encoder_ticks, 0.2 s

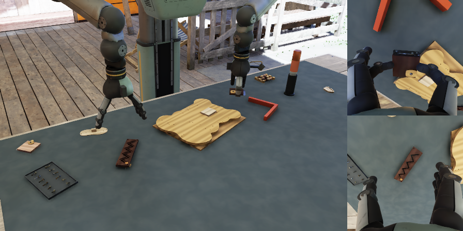R joints 95 67 -108 90 -76 2 23, 499 -475 133, 0 0 -100, 0 100 0, 126, tips 0 -75 145, 23 74 147, 0 74 147, -23 74 147. L joints 92 17 -115 102 -67 -3 -47, 461 62 78, -1 1 -100, 76 -65 -2, 45, tips 0 33 129, 23 -78 145, 0 -30 131, -23 -88 141. Torso joints 754. Base. Camera 1342 -773 644, -75 44 -50, 51 86 0
3127,2815,814,3075,1182,2068,2307,126,0,-75,145,23,74,147,0,74,147,-23,74,147,3092,2245,742,3209,1288,2013,1513,45,0,33,129,23,-78,145,0,-30,131,-23,-88,141,754,0,0,2048

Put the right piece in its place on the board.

3122,2815,815,3074,1187,2067,2306,126,0,-75,145,23,74,147,0,74,147,-23,74,147,3092,2150,738,3104,1301,2057,1376,30,0,23,125,23,-78,145,0,-15,124,-23,-87,141,757,0,0,2048
